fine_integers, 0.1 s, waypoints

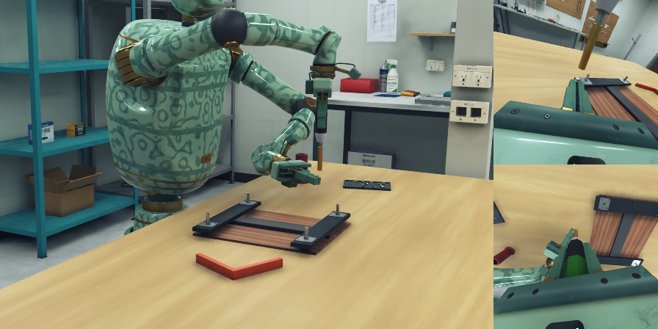R 529 -38 246, 0 0 -100, 34 -94 0, 30. L 513 -30 86, 90 -41 -11, -41 -91 6, 3. Base. Camera 1163 -1779 502, -43 88 -20, 90 44 2
52893,-3781,24638,-30918,-5501,-31,2962,51283,-2985,8633,20863,-3822,18494,277,0,0,0

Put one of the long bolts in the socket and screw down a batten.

52885,-3738,24801,-30934,-5406,-65,48,51269,-3617,8781,20649,-4328,19009,106,-11,-31,0
